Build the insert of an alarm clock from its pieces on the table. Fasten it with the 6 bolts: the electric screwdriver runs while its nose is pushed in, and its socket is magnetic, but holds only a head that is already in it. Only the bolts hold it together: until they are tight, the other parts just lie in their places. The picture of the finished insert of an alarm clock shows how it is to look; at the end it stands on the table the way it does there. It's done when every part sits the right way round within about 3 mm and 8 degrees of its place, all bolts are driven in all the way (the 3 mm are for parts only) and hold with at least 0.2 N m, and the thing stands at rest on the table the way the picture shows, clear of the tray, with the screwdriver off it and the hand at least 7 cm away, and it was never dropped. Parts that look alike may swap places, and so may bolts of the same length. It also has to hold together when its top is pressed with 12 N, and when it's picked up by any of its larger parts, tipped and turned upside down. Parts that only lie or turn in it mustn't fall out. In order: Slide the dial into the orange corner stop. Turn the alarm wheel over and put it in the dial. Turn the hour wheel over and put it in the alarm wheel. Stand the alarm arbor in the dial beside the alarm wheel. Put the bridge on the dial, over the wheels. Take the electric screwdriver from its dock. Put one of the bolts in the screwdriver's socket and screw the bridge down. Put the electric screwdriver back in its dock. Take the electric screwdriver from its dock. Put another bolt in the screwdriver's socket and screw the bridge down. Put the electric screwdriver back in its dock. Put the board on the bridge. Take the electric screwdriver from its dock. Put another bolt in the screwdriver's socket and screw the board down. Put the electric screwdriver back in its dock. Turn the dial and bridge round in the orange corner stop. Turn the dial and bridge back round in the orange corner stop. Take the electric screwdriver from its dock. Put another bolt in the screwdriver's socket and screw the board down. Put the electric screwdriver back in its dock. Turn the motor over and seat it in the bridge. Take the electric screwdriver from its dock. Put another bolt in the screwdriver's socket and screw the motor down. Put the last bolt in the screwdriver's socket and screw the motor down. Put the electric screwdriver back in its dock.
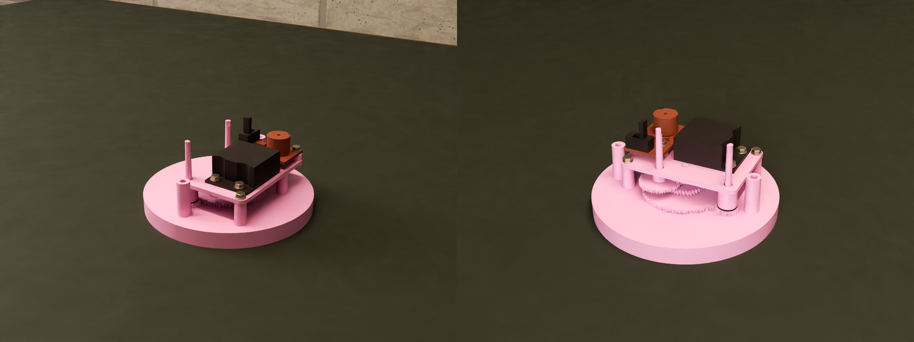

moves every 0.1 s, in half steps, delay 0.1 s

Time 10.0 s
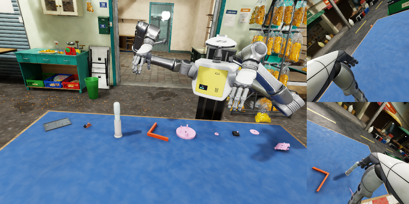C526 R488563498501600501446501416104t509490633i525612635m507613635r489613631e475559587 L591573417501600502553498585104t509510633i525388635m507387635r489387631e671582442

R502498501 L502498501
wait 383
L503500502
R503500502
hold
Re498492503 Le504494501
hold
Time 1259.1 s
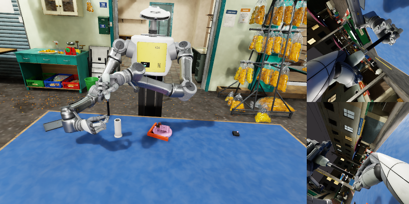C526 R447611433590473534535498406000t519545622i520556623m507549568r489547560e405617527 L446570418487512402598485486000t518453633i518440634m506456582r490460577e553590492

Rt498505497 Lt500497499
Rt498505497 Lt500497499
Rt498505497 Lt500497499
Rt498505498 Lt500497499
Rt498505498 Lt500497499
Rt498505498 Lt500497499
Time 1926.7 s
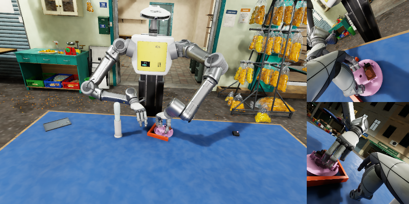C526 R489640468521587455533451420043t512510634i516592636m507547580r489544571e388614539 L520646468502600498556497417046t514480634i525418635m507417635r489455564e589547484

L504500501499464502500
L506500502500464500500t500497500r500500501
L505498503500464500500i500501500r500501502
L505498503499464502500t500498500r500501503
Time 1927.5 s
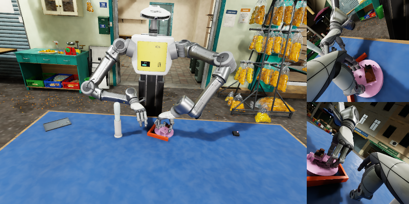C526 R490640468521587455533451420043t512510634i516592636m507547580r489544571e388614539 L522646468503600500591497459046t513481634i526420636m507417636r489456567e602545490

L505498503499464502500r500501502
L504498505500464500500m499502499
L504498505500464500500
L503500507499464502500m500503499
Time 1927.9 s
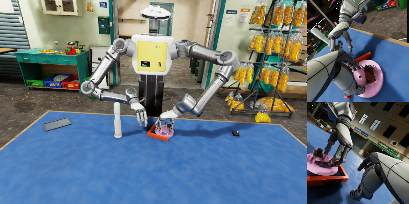C526 R490640468521587455533451420043t512510634i516592636m507547580r489544571e388614539 L523646468503600500599497485047t513482635i526420636m507418636r489457569e607543493

L503498507499464502500
L504498505500464500500
L504498505498464499500
L503498507498464499500
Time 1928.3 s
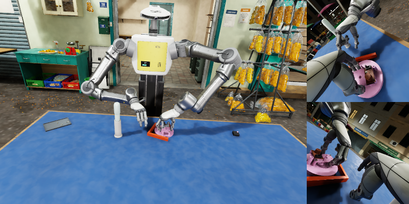C526 R490640468521587455533451420043t512510634i516592636m507547580r489544571e388614539 L524646468502600501599498512047t513482635i526420636m507418635r489457569e609540494

L501498508500464500500
L501498508500466500500
L503498507500466500500r500500501
L503498507500464500500
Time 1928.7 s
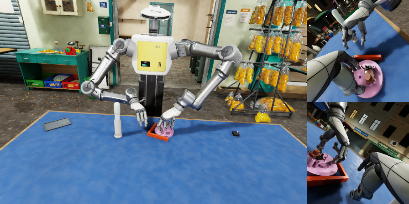C526 R490640468521587455533451420043t512510634i516592636m507547580r489544571e388614539 L524646469502600502592497538048t513483635i526420636m508418635r489457569e608535493

L500498507498464499500
L500498507498464499500e490500493
Re501500498 L500498510498464499500
L500498510498464499500e502520501
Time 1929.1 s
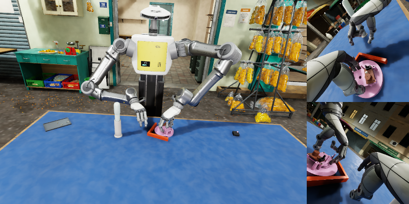C526 R489640468521587455533451420043t512510634i516592636m507547580r489544571e388613540 L525646470501600502579497562047t513483635i526420636m507418635r489457570e606533492

L500498507498464499500e509530504
L500498507500464500500e508532503
Re501498498 L497500508500464500500e505538503
L499502509498464499500
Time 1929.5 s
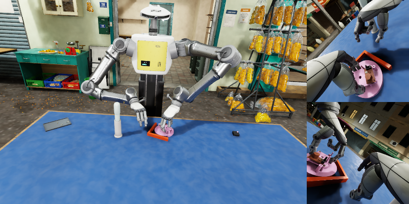C526 R489640468521587455533451420043t512510634i516592636m507547580r489544571e388613540 L526646471501600503559497581047t513482635i526420636m507418635r489457570e607537493

L498498506498466499500
L497496505498466499500
L494498505498470499500
L492498504500476500500
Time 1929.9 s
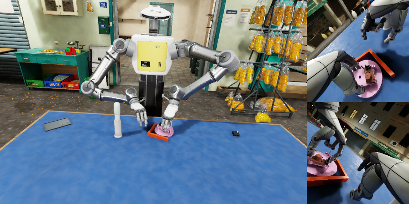C526 R490640468521587455533451420043t512510634i516592636m507547580r489544571e388614539 L526646472501600503535497594047t513482635i526420636m507418635r489457570e606544492

L490498500500484500500
L490496498
L493498500e486498492
L494498501
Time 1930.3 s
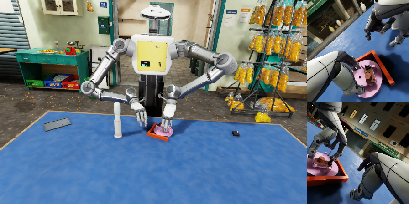C526 R490640468521587455533451420043t512510634i516592636m507547580r489544571e388614539 L524646472500600503523497597047t513482635i526420636m507418635r489457570e603546491

hold
hold
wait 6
Lt500497499
Lt500497499
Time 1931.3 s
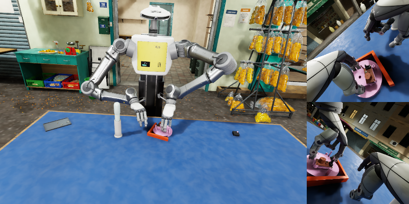C526 R490640468521587455533451420043t512510634i516592636m507547580r489544571e388614539 L524646472500600503523497597047t513482635i526420636m507418635r489457570e602546490

hold
Lt500497500
Lt500497500
Lt500497500
Lt500497500
Lt500497500
Lt500497500
Lt500497500
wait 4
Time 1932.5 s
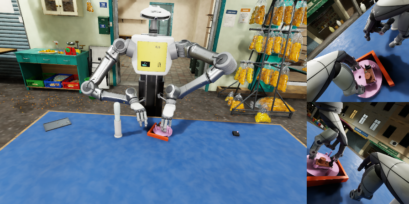C526 R490640468521587455533451420043t512510634i516592636m507547580r489544571e388614539 L524646472500600503523497597047t513482634i526420636m507418635r489457570e602546490

hold
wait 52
L500498500500496500500
L500498500500492500500
L500498500500486500500
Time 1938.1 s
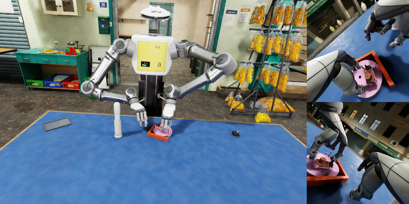C526 R490640468521587455533451420043t512510634i516592636m507547580r489544571e388614539 L524646471500600503521497598047t513482634i526420636m507418635r489457570e602546490

L502498501500478500500
L500498500500478500500
L498498499498480499500
L497500498498486499500e483504493
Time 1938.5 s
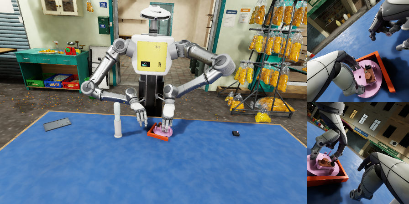C526 R490640468521587455533451420043t512510634i516592636m507547580r489544571e388614539 L524646471499600503507497600047t513482634i526420636m507418635r489457570e600548489

Re501498498 L494498498
L496498499500498500500
L497498500
L497496500
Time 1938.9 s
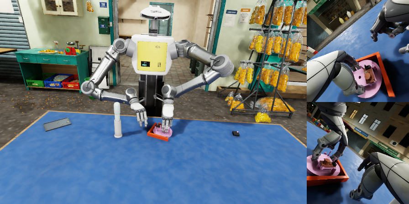C526 R490640468521587455533451420043t512510634i516592636m507547580r489544571e388614539 L524646471499600503502497600047t513483635i526420636m507419635r489457570e598549488

Lt500496499
Lt500496499
hold
Lt500496500
Lt500496500
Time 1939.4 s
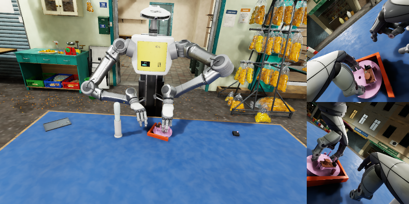C526 R489640468521587455533451420043t512510634i516592636m507547580r489544571e388614539 L523646471499600503502497600047t513484634i526420636m507419635r489457570e598549488

Lt500496500
Lt500496500
Lt500496500
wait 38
Lt500498500m500501500
Lt500501500m500501500
Li500499500m500499500
L499498502
Lt500501500i500498500m500498500
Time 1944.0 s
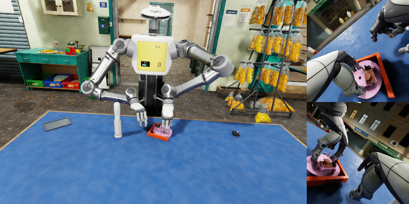C526 R489640468521587455533451420043t512510634i516592636m507547580r489544571e388614539 L523646471499600503502497600049t513485635i526420636m507420635r489457570e598549488

Lt500501500i500498500m500498500
Lt499505500i500494500m500494500
Lt499507500i500490500m500491500
Lt499506499i500490500m500491500r500500501
Lt500502499
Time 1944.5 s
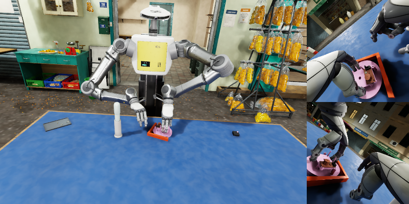C526 R489640468521587455533451420043t512510634i516592636m507547580r489544571e388614539 L523646471499600503502497600060t512489635i526414636m507413635r489457570e598549488

hold
Lt500499500
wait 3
L500496503
hold
hold
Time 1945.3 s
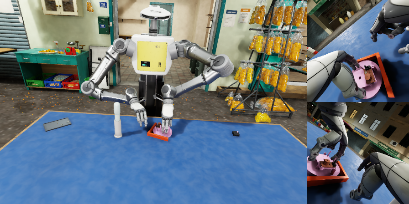C526 R489640468521587455533451420043t512510634i516592636m507547580r489544571e388614539 L523646471499600503502497600067t512491634i526407636m507407635r489457571e598549488

L500494500
L500486500
L499474502
L499460502e501466498
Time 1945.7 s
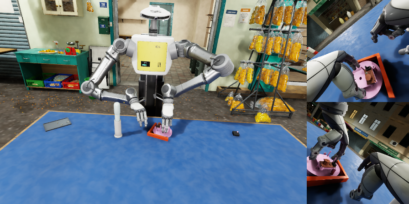C526 R489640468521587455533451420043t512510634i516592636m507547580r489544571e388614539 L523645471499600503502497600067t512491634i526407636m507407635r489457571e598548488

L500452503
L502452501
L502462501
L500476500
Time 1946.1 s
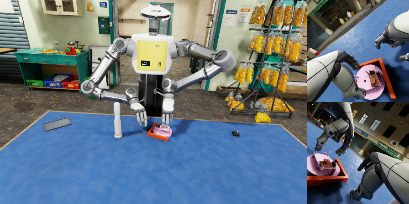C526 R489641468521587455533451420043t512510634i516592636m507547580r489544571e388613540 L523636471499600503502497600068t512491634i526407636m507407635r489457571e599541488

L499490502e497488498
L500496503
hold
hold
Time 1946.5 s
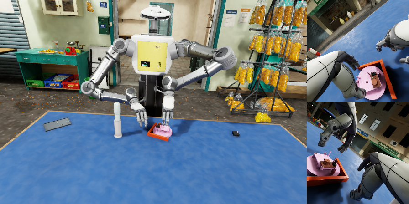C526 R490641468521587455533451420043t512510634i516592636m507547580r489544571e388614539 L523633471499600503502497600068t512491634i526407636m507407635r489457571e600538488

hold
hold
hold
hold
L499498502
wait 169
Le521536512
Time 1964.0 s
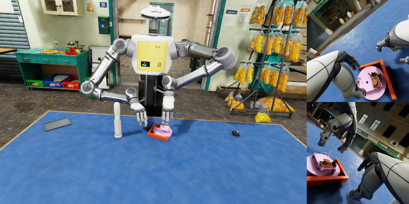C526 R489640468521587455533451420043t512510634i516592636m507547580r489544571e388614539 L523632470499600503502497600068t512491634i526407636m507407635r489457571e599538488

Re501498498 Le540572523
Le543590530
Re499506494 L500502503e538594534
Le530590538
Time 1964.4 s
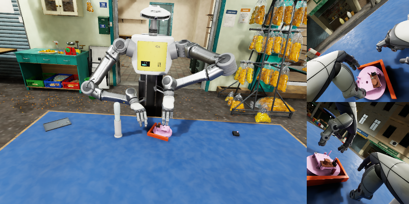C526 R490641468521587455533451420043t512510634i516592636m507547580r489544571e388615539 L523633471500600503502497600068t512491634i526407636m507407635r489457571e606550492

Le523592540
Le516596543
Le511596544
Le503596548
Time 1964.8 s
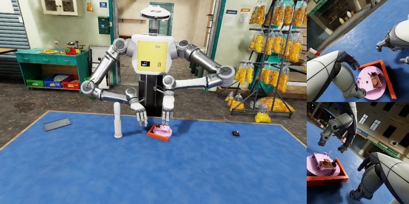C526 R490640468521587455533451420043t512510634i516592636m507547580r489544571e388614539 L523632471500600504502496600068t512491634i526407636m507407635r489457571e611570501

Le496598551
Le488596552
Le483580545
hold
